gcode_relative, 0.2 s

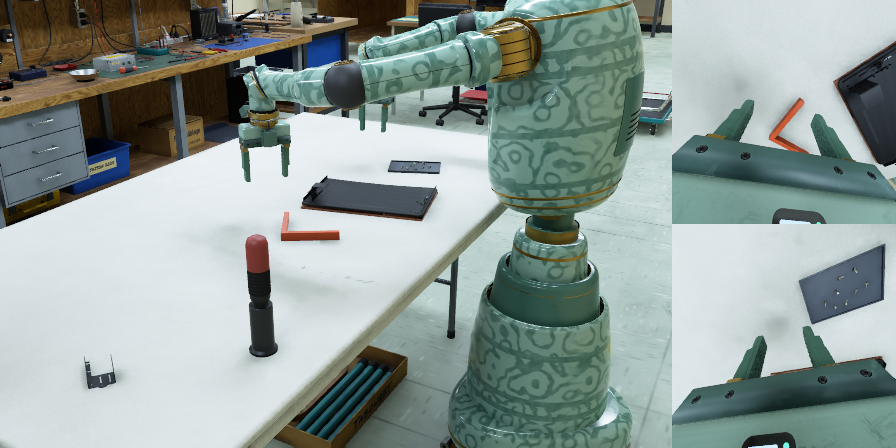R 563 -129 120, 1 1 -100, -98 -22 -2, 52. L 585 357 119, 2 0 -100, -60 -80 -1, 81. Base. Camera -381 1627 648, 48 -79 -38, -86 -52 -2

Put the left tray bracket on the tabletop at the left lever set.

M100 (base) -4.7 22.4 -0.1
